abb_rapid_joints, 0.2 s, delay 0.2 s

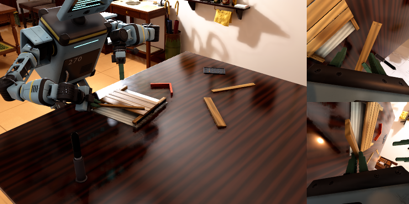R joints 98 57 -62 88 124 -76 -1, 545 -240 162, -3 78 -63, -41 56 72, 7. L joints 124 13 -78 99 -106 81 136, 532 -64 239, 38 -32 -87, 66 -55 50, 63. Torso joints 356. Base. Camera 1610 -1023 920, -58 64 -50, 74 67 0
T_ROB_R: MoveAbsJ [97.6,57.0,-62.5,88.0,124.3,-75.6,-1.2], vmax, fine, tool0;
T_ROB_R: g_MoveTo 7.3;
T_ROB_L: MoveAbsJ [124.0,13.3,-78.1,98.7,-106.3,80.7,135.9], vmax, fine, tool0;
T_ROB_L: g_MoveTo 63.2;
Set_torso [356.2];
Set_base [0.0,0.0,0.0];

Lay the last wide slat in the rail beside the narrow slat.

T_ROB_R: MoveAbsJ [92.8,59.9,-60.8,93.7,137.2,-77.3,-5.0], vmax, fine, tool0;
T_ROB_R: g_MoveTo 4.9;
